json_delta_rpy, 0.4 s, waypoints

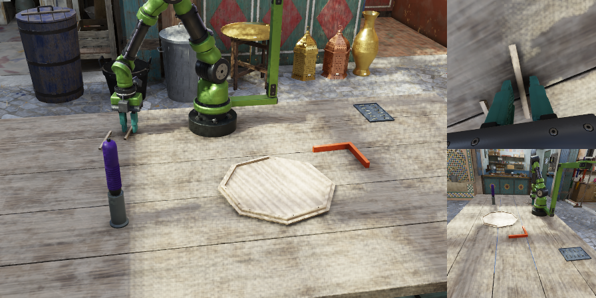R 3 -287 778, 0 1 -100, 26 97 0, 26. Camera 1481 -205 1527, -86 14 -50, 16 99 1

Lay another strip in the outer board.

{"arm": {"position": {"x": -0.3, "y": -0.4, "z": -3.9}}}
